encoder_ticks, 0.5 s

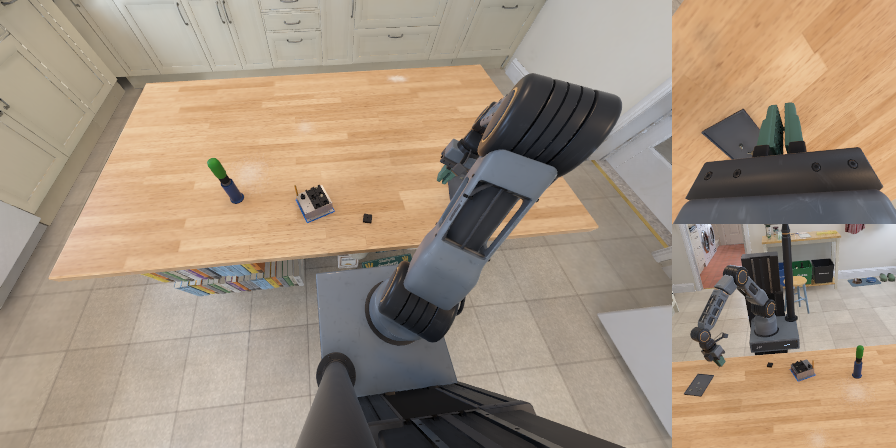R joints 36 28 101 12 65 -13, 419 -223 108, -7 28 -96, 51 84 21, 7. Torso joints 405. Base. Camera 4 160 654, 47 -5 -88, -11 -99 0
2463,2363,3196,2179,2789,1901,7,405,0,0,2048

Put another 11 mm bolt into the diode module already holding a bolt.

2392,2319,3295,2403,2908,2035,0,405,0,0,2048
